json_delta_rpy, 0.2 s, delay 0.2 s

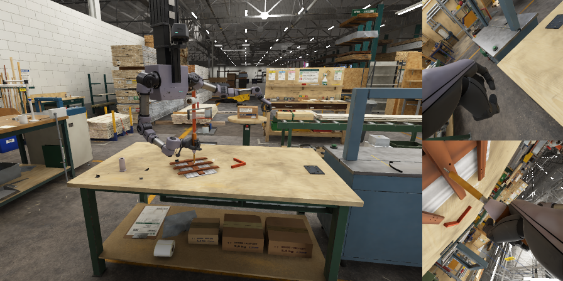R 409 -45 922, 83 54 -11, -55 82 -14, 0, tips 35 63 104, 21 37 69, 5 36 69, -11 31 65, -25 29 62. L 429 814 1073, 0 -1 -100, -93 -37 0, 2, tips 16 -34 108, 22 -58 110, 5 -43 74, -11 -40 66, -27 -38 59. Base. Camera 1480 -1182 1384, -64 73 -26, 75 66 0

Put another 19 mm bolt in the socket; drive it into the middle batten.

{"right": {"position": {"x": -0.1, "y": 0.2, "z": -1.6}, "index": {"index_x": 0.0, "index_y": 0.0, "index_z": 1.0}}}
